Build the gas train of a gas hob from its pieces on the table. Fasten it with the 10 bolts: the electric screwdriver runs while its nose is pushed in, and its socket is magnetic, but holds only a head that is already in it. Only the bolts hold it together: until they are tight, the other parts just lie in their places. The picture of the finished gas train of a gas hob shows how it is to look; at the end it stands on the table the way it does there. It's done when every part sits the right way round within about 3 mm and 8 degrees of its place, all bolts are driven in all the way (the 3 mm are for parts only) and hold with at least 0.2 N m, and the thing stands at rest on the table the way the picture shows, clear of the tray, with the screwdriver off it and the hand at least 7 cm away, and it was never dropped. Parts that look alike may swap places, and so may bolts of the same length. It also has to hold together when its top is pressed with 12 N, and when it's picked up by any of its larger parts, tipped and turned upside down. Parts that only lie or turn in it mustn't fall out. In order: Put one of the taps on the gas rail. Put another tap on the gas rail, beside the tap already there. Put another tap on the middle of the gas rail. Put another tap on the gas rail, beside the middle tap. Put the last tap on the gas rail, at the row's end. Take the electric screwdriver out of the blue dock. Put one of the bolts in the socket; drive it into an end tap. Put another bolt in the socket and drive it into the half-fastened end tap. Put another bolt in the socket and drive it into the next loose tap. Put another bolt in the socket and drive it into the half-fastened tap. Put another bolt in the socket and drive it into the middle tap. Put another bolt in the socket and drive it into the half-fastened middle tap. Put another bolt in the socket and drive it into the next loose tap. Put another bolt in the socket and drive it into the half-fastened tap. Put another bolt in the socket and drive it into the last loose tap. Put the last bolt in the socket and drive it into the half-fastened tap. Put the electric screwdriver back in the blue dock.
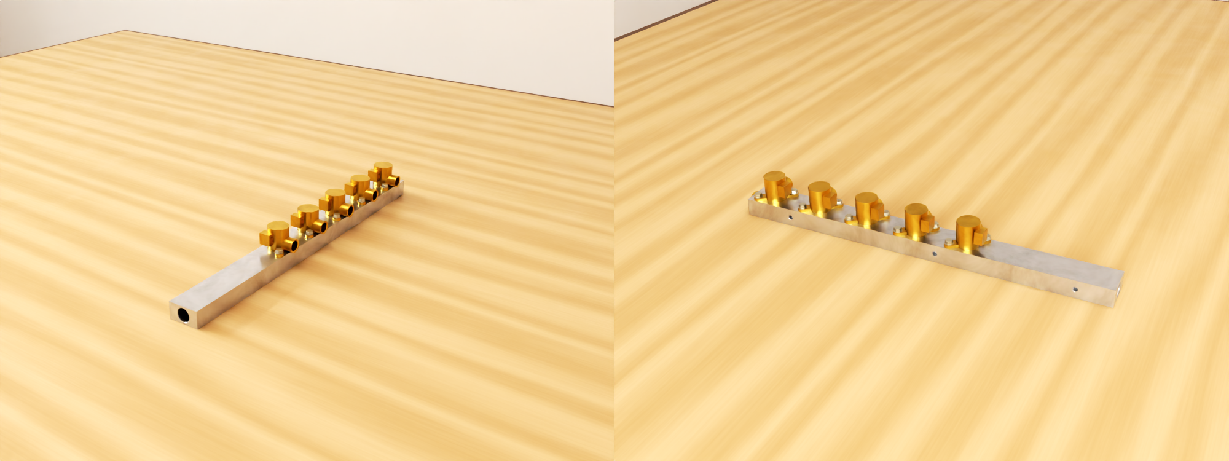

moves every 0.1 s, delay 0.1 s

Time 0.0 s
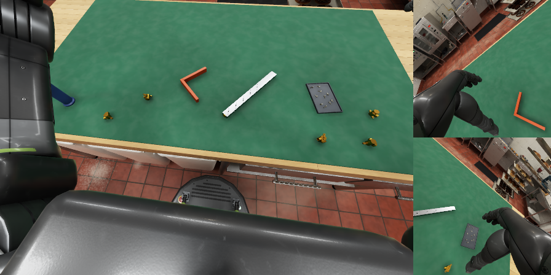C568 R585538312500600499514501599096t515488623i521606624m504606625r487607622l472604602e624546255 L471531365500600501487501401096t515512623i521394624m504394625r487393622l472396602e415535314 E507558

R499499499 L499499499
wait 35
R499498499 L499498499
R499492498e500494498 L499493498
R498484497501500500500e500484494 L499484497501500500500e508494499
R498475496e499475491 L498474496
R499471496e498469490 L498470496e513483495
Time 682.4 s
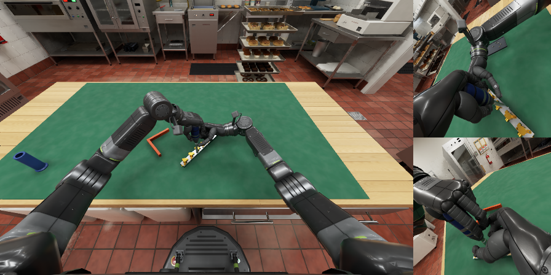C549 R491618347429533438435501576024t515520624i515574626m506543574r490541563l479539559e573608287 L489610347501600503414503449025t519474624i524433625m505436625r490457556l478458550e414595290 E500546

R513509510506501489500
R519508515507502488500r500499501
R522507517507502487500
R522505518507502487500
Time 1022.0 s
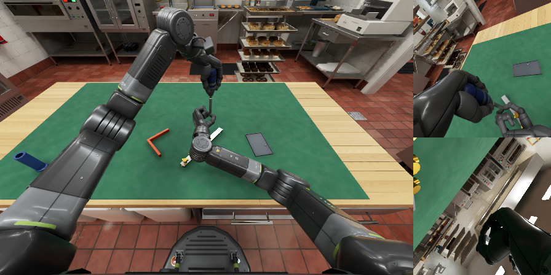C550 R504596368564502577423499564000t518540605i519553607m507545565r490542558l478541553e562605286 L502564366503600499425502434023t523474624i524436625m506436624r490457556l478458550e436560307 E500546

R500501499
R500503499
R500505499
R500507499
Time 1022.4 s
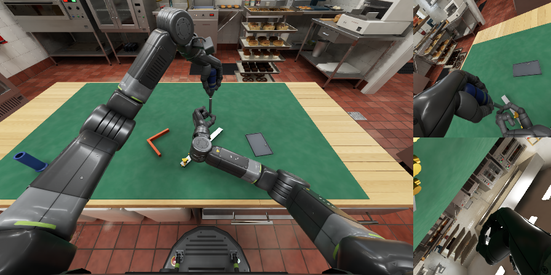C550 R504597368564502577423499564000t518540605i519553607m507545565r490542558l478541553e562605285 L502564366503600499425502434023t523474624i524436625m506436624r490457556l478458550e436560307 E500546

R500508499
R500509499
R500510499
R500507499
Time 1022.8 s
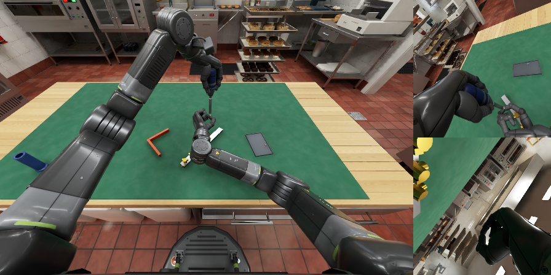C550 R504600368564502577423499564000t518540605i519553607m507545565r490542558l478541553e562606284 L502564366503600499425502434023t523474624i524436625m506436624r490457556l478458550e436560307 E500546

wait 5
Li498513496
hold
hold
Lt498467487
hold
hold
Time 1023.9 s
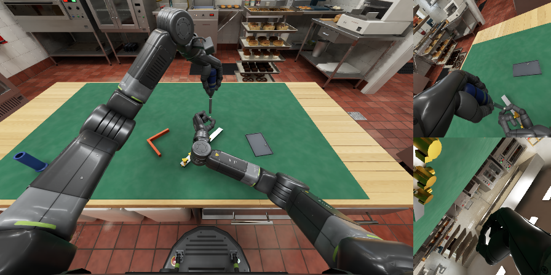C550 R504602368564502577423499564000t518540605i519553607m507545565r490542558l478541553e562607284 L502564366503600499425502434023t523474624i524436625m506436624r490457556l478458550e436560307 E500546

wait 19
Lt499467487
hold
R500498498
R500495498
R500491497
R500487498
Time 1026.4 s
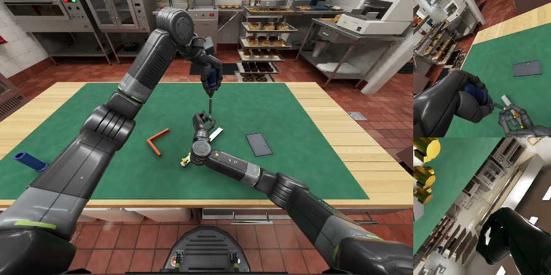C550 R504601367564502577423499564000t518540605i519553607m507545565r490542558l478541553e562606284 L502564366503600499425502434023t523474624i524436625m506436624r490457556l478458550e436560307 E500546

R500488498
R500490499
R500493499
R500494499
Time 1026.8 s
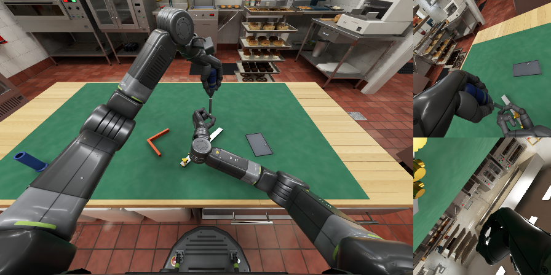C550 R504597367564502577423500564000t518540605i519553607m507545565r490542558l478541553e562606285 L502564366503600499425502434023t523474624i524436625m506436624r490457556l478458550e436560307 E500546

R500496499
R500496499
hold
hold
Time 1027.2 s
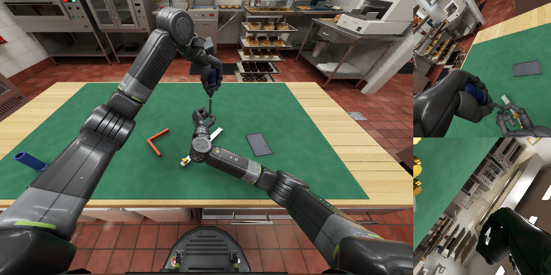C550 R504596367564502577423499564000t518540605i519553607m507545565r490542558l478541553e562605285 L502564366503600499425502434023t523474624i524436625m506436624r490457556l478458550e436560307 E500546

R501499500
R501498500
hold
R500497499
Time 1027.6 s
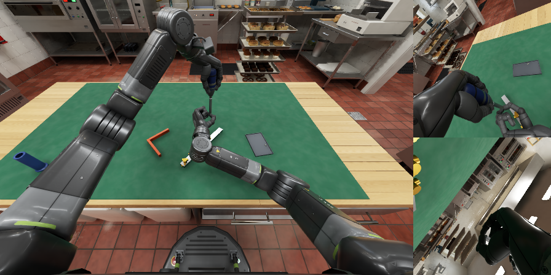C550 R504596368564502577423499564000t518540605i519553607m507545565r490542558l478541553e562605285 L502564366503600499425502434023t523474624i524436625m506436624r490457556l478458550e436560307 E500546

hold
hold
hold
R500500499
R500502499
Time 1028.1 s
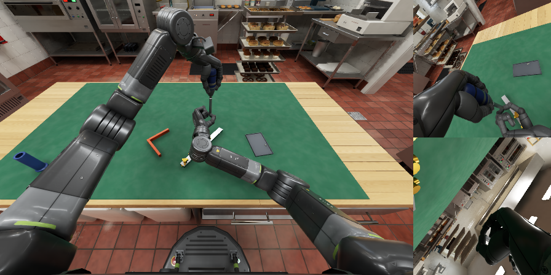C550 R504596368564502577423500564000t518540605i519553607m507545565r490542558l478541553e562605285 L502564366503600499425502434023t523474624i524436625m506436624r490457556l478458550e436560307 E500546

R500505499
R500506499
R500508498
R500509498
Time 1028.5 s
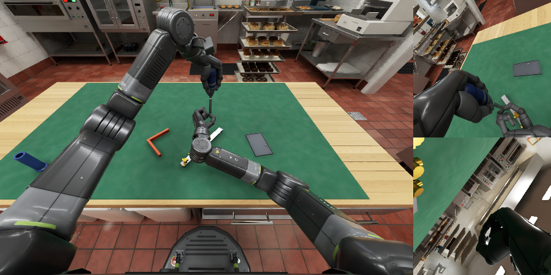C550 R504598368564502577423499564000t518540605i519553607m507545565r490542558l478541553e562606284 L502564366503600499425502434023t523474624i524436625m506436624r490457556l478458550e436560307 E500546

R501510499
R501509499
hold
hold
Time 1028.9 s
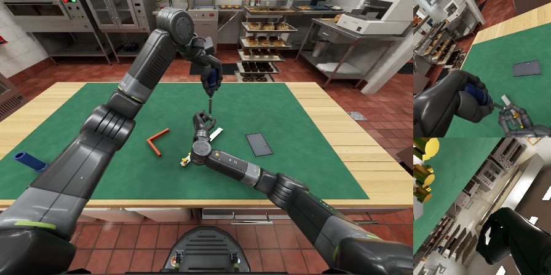C550 R504603368564502577423500564000t518540605i519553607m507545565r490542558l478541553e562607283 L502564366503600499425502434023t523474624i524436625m506436624r490457556l478458550e436560307 E500546

hold
hold
Re467536458
hold
L499498498
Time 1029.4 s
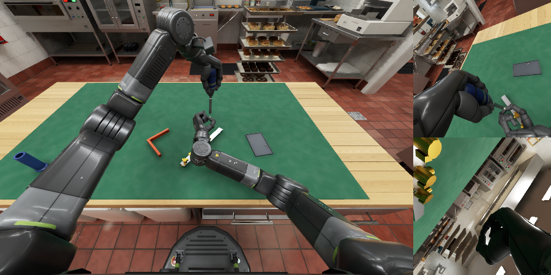C550 R503602368564503577423499564000t518540605i519553607m507545565r490542558l478541553e554616273 L502564366503600499425502434023t523474624i524436625m506436624r490457556l478458550e436560307 E500546

hold
hold
hold
hold
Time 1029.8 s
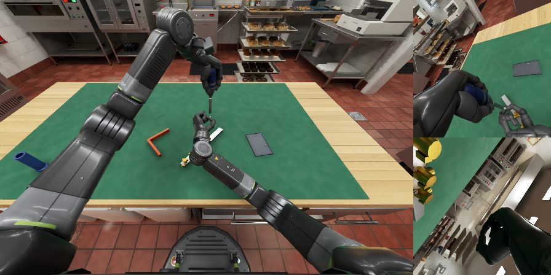C549 R508604372564502577423500564000t518540605i519553607m507545565r490542558l478541553e558618277 L506566370503600499426502433023t523474624i524436625m506436624r490457556l478458550e440562311 E500546

hold
hold
hold
L501498499501499500500
L501497499501497500500
